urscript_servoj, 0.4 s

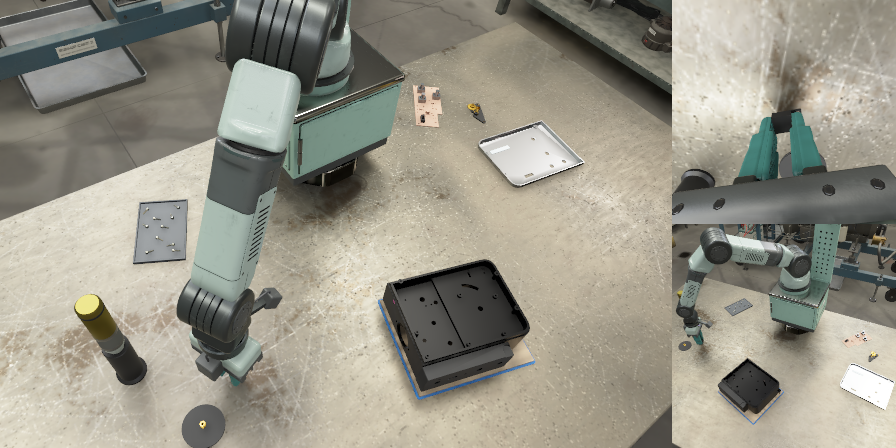R joints 39 61 -10 92 18 29 8, 360 -406 37, 0 0 -100, 93 38 0, 18. Camera 662 -489 829, -46 40 -80, 57 82 8
servoj([0.6788, 1.0633, -0.1827, 1.6012, 0.3229, 0.5123, 0.1313])
rq_move(206)

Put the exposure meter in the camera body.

servoj([0.5782, 0.9633, -0.1770, 1.7041, 0.2958, 0.5048, 0.1354])
rq_move(255)
